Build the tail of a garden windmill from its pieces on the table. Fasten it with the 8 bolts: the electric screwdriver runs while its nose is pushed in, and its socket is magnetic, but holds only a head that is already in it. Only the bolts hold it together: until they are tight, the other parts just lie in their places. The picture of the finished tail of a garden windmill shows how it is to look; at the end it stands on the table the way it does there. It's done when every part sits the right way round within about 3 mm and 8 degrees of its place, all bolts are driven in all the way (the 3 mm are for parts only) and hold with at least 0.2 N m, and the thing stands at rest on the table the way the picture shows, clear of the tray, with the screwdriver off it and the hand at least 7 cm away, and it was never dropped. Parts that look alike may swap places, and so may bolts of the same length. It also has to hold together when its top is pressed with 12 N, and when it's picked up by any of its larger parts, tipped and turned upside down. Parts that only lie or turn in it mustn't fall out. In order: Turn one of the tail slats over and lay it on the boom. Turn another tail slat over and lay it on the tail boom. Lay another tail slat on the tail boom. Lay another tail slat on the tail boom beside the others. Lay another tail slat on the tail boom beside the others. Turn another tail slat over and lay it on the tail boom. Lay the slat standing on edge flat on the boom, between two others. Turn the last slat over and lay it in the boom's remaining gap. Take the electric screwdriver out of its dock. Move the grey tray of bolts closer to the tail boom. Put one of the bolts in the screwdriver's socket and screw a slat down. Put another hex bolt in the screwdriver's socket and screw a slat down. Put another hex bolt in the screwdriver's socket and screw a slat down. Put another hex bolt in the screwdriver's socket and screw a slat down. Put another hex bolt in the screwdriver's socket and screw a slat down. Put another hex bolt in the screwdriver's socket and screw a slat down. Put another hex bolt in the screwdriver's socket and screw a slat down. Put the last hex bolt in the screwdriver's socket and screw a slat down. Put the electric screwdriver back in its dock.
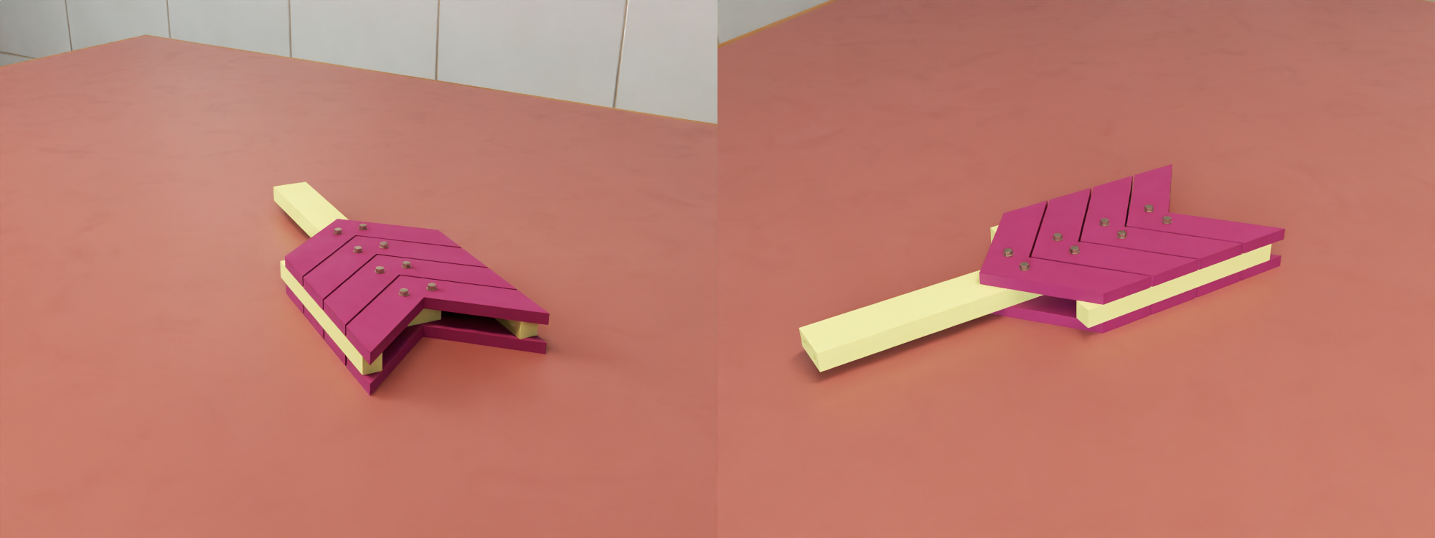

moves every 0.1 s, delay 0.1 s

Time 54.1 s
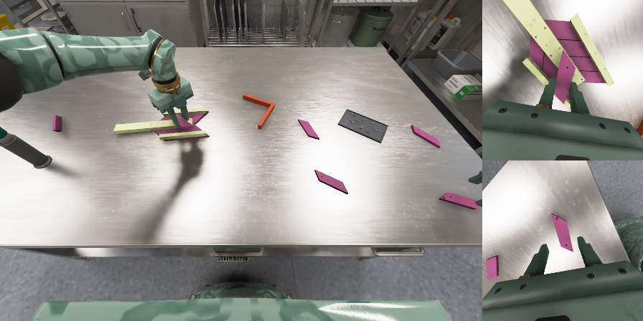C556 R648610299500600500462500407056e638535230 L451611364499600500569500573027e416534304 E500556

L503500495
L505500494
L504500494500499501500
L503501495
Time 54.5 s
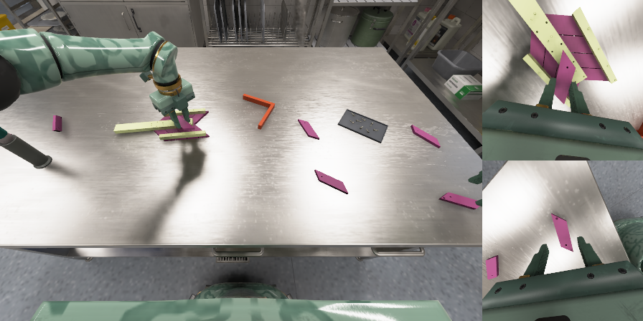C556 R648610299500600500462500407056e638535230 L453612362499600500569500573027e415534304 E500556

L502500497
hold
hold
hold
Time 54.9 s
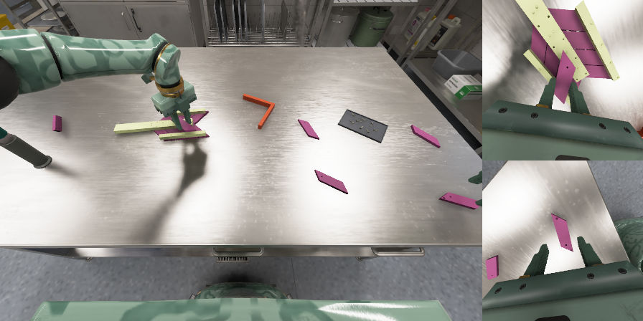C556 R648610299500600500462500407056e638535230 L454612361498600500568501573027e415533304 E500556

hold
L500500499
L499502499
L499504500
L500504500
L500503499
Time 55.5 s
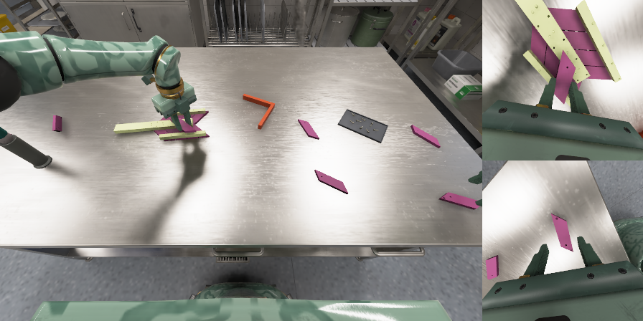C556 R648610299500600500462500407056e638535230 L453613361498600500568501573027e415534304 E500556

L500504499
L500504500
L500502500
L500501499
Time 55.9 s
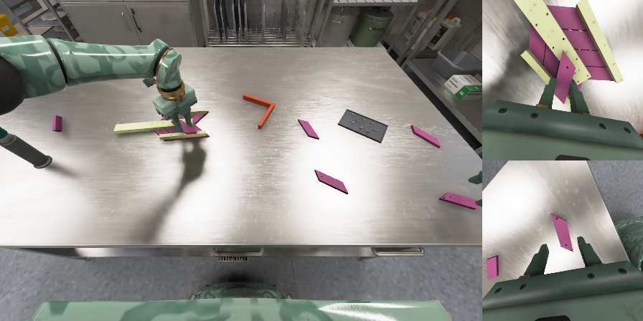C556 R648610299500600500462500407056e638535230 L453615361499600500568501573027e416535304 E500556

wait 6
L500500500
hold
L500499499
L500500499
L500501500
